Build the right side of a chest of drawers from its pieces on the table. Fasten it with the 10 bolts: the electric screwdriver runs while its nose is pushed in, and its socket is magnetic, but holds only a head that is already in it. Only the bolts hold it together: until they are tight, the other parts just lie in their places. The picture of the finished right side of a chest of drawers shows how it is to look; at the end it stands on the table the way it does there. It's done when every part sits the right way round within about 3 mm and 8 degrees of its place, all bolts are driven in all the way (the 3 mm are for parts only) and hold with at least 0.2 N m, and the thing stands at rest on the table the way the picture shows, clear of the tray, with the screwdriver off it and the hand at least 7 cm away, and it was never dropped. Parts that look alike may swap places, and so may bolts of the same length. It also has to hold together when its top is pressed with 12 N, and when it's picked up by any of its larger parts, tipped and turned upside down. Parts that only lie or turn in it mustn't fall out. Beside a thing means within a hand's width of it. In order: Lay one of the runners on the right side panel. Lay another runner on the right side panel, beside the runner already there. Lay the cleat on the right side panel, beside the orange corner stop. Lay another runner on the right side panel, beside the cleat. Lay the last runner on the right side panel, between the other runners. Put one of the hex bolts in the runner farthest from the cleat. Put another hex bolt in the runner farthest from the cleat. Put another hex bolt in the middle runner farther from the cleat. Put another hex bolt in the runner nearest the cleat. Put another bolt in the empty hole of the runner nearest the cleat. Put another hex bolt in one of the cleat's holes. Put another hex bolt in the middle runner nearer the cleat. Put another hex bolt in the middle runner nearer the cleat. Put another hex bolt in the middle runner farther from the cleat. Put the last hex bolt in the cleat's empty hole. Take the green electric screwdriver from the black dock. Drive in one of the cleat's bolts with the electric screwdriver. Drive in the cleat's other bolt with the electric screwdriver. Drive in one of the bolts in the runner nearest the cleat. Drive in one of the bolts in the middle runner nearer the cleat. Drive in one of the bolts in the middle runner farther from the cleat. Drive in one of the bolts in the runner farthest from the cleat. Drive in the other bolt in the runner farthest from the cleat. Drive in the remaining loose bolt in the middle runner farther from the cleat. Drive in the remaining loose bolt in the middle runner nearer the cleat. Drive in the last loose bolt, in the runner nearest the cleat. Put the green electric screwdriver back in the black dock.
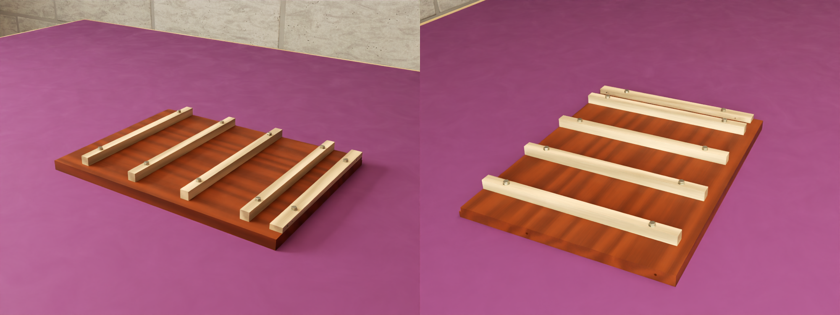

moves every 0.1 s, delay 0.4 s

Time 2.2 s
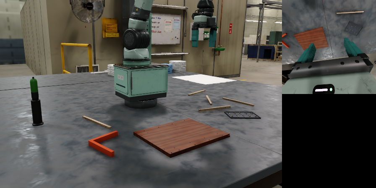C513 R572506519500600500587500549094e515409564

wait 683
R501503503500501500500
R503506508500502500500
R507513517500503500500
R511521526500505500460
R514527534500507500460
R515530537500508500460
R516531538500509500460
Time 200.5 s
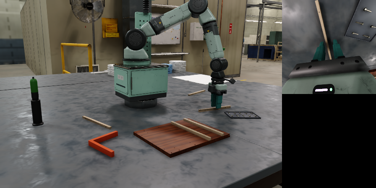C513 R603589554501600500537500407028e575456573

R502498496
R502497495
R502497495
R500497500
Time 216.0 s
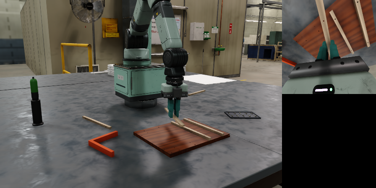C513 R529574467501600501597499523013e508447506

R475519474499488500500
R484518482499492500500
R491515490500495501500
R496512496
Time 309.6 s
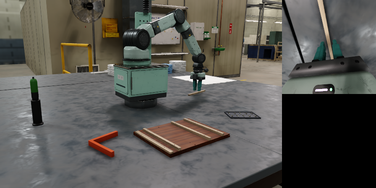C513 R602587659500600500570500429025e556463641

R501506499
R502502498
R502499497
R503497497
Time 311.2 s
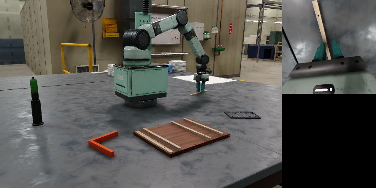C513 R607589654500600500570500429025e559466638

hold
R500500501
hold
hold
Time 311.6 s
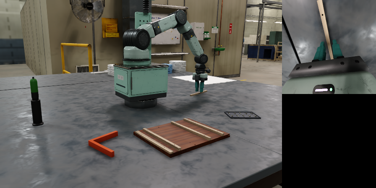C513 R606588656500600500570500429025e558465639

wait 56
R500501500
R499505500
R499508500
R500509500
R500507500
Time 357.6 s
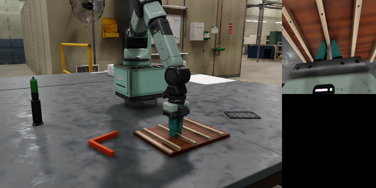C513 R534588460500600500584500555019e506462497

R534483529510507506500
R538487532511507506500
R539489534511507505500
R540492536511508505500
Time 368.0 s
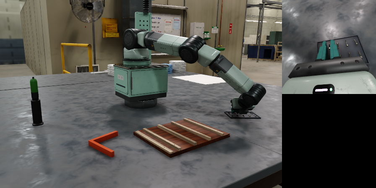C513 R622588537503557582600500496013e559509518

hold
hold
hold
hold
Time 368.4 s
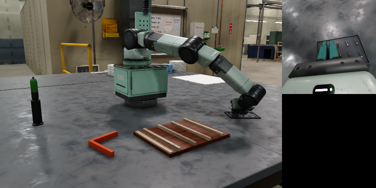C513 R622588537503557582600500496006e559509518

hold
hold
hold
hold
Re503498503
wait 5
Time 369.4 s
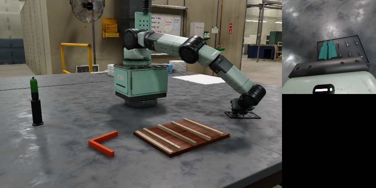C513 R622588537503557582600500496006e560509518

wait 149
R500497500
R500491500
R496484497498502500500
R488476493493504500500
R480474489488505501500
R474480487485506502500
R471485486484507502500
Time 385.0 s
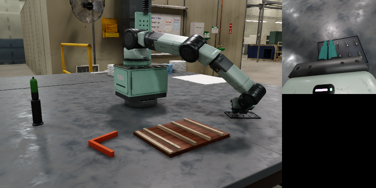C513 R622586537503558582600500496006e559503517

R470489485483508503500
R472491485483508503500
R473493485484507504500
R474494485484507504500
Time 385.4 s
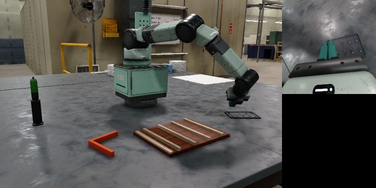C513 R613577533509572569599500487006e550476512

R474495485484507505500
R474497485484507505500
R473498486484508506500
R473499486484508506500
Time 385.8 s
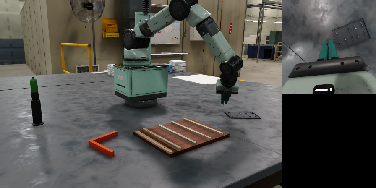C513 R601573526512587548597500476006e545457516

R474500485484508507500
R475501484485507507500
R474501484485507507500
R473502485485508508500
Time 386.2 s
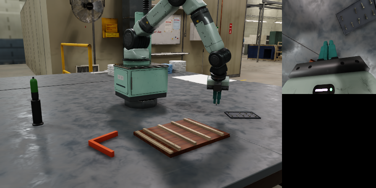C513 R589572520509597524593500464006e545445526

R474503486485508509500
R474504485485508509500
R473505485485508509500
R474507485486507510500
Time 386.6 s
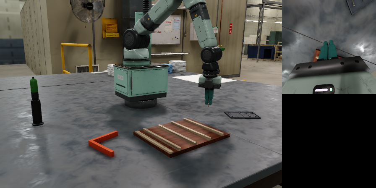C513 R578572513501600502589500454006e552440538

R474510484486507510500
R477512485487507509500
R480513487489506509500
R486513491492505507500
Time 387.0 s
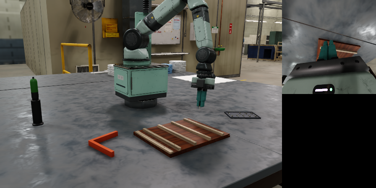C513 R566574507487597481583500444006e563444552

R491513495495503504500
R496510498
hold
R500501500500500500500
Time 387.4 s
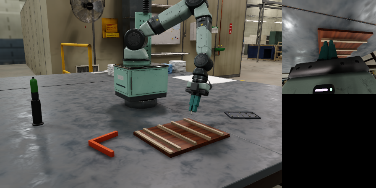C513 R557579500472590467577500436006e574457562

hold
hold
hold
hold
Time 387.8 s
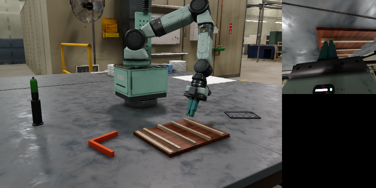C513 R556582500470588464576500435006e576460563

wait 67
R500501501
R501502501
R501503501
R500503500
hold
R500501500
R500502500
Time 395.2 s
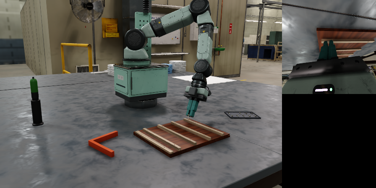C513 R556583500469588464576500435006e577461563

R500502500
R500502500
R500502500
R500503500
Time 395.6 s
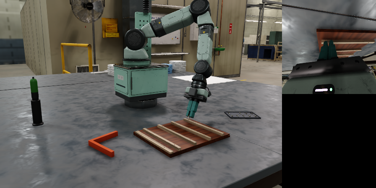C513 R556584500470588464576500435006e577462563

R500503500
R500503500
hold
R500501500
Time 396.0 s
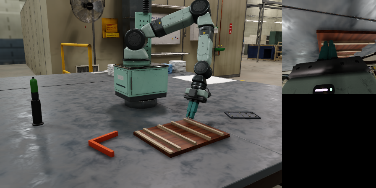C513 R556585500470588464576500435006e577463563

hold
hold
hold
Re503504505
hold
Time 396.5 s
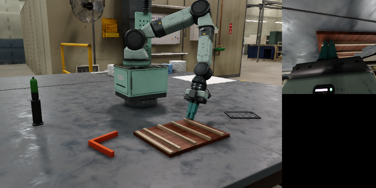C513 R556586500470588464576500435006e577464562

R500500500
hold
hold
hold
hold
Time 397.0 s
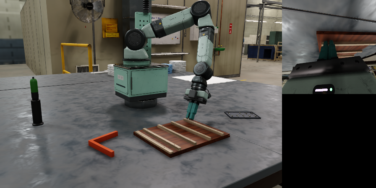C513 R556586500469588464576500435006e578465564

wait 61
R500500500500500500515
R500500500500500500508
hold
hold
hold
hold
hold
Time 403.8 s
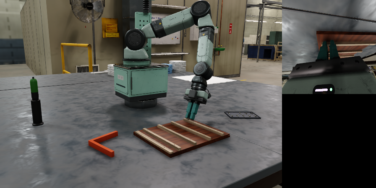C513 R556586500470588464576500435019e578465564

hold
hold
hold
hold
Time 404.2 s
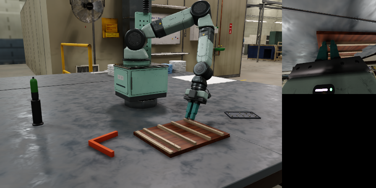C513 R556586500470588464576500435014e578465564

hold
hold
hold
hold
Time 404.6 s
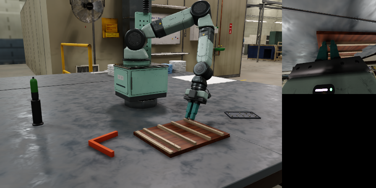C513 R556586500470588464576500435014e578465564

hold
hold
hold
hold
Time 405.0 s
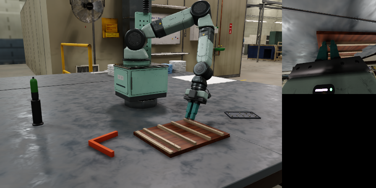C513 R556586500470588464576500435014e578465564

hold
hold
hold
hold
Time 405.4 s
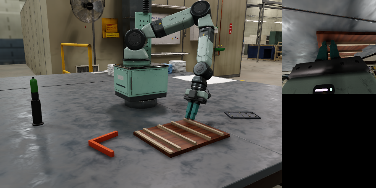C513 R556586500470588464576500435014e578465564

hold
hold
hold
hold
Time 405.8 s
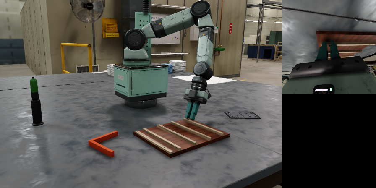C513 R556586500470588464576500435014e578465564

hold
hold
hold
hold
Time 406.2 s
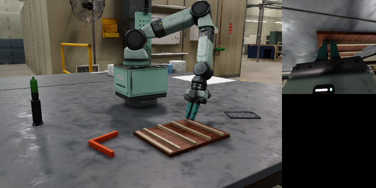C513 R556586500470588464576500435014e578465564

hold
hold
hold
hold
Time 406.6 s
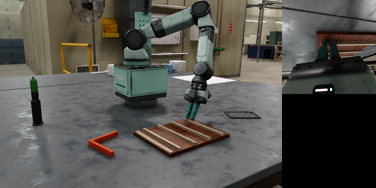C513 R556586500470588464576500435014e578465564

hold
hold
hold
hold
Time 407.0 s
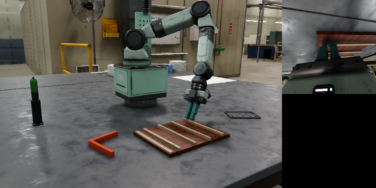C513 R556586500470588464576500435014e578465564

hold
hold
hold
hold
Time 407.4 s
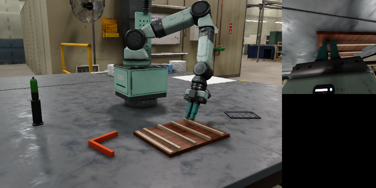C513 R556586500470588464576500435014e578465564

hold
hold
hold
hold
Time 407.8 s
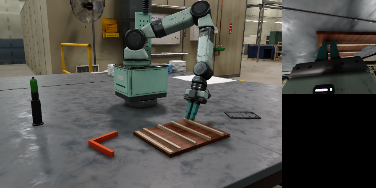C513 R556586500470588464576500435014e578465564

hold
hold
hold
hold
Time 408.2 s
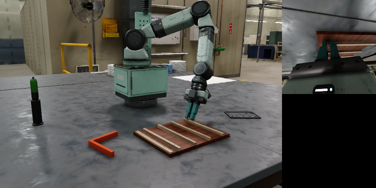C513 R556586500470588464576500435014e578465564

hold
hold
hold
hold
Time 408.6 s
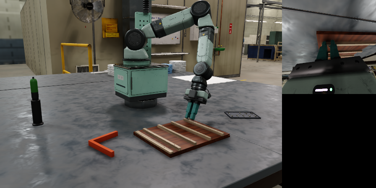C513 R556586500470588464576500435014e578465564

hold
hold
hold
hold
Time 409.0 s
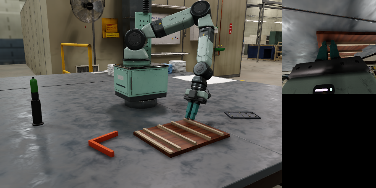C513 R556586500470588464576500435014e578465564

hold
hold
hold
hold
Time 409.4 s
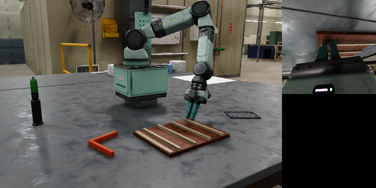C513 R556586500470588464576500435014e578465564

hold
hold
hold
hold
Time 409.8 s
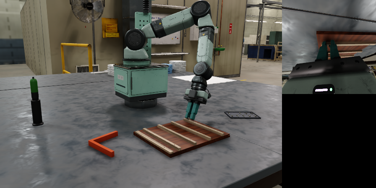C513 R556586500470588464576500435014e578465564

hold
hold
hold
hold
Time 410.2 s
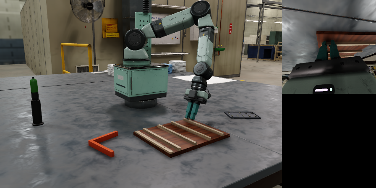C513 R556586500470588464576500435014e578465564

hold
hold
hold
hold
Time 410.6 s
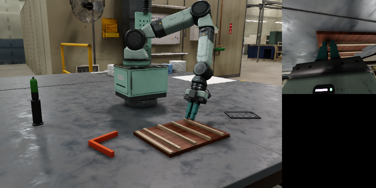C513 R556586500470588464576500435014e578465564

hold
hold
hold
hold
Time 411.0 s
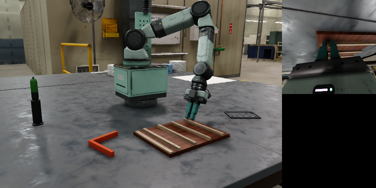C513 R556586500470588464576500435014e578465564

hold
hold
hold
hold
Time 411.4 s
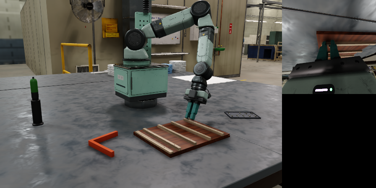C513 R556586500470588464576500435014e578465564

hold
hold
hold
hold
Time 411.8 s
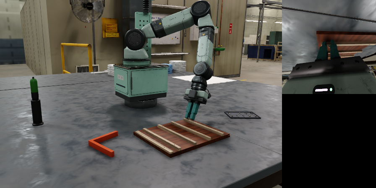C513 R556586500470588464576500435014e578465564

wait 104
R500497500
R501493501
R505490503503498498500
R510490505506496495500
R516491508509494493497
R521493511512492492507
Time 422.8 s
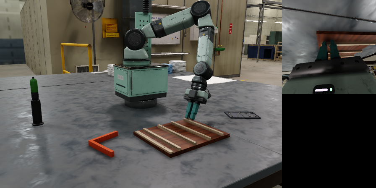C513 R556585500470588464576500435014e578463564

R524494512513491491500
R524495512514492490500
R523496512515492491500
R523496511515491492500
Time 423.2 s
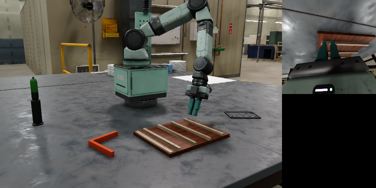C513 R561581503479594472580500440011e570452555

R524497511514491492500
R523497511515492493500
R523498511516492493500
R523498510516491493500
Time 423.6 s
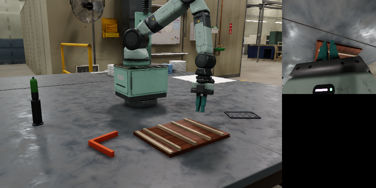C513 R571579508494599491587500451011e557445540

R523498510516491494500
R522500510516492495500
R522500510516492495500
R522500511516491495500
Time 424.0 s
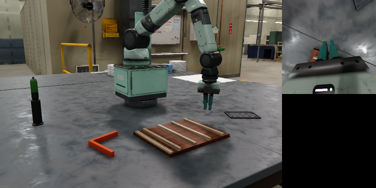C513 R582578513505599513593500464011e548447527

R521501511516491496500
R521502510516491497500
R522503510516492498500
R523503510517492498500
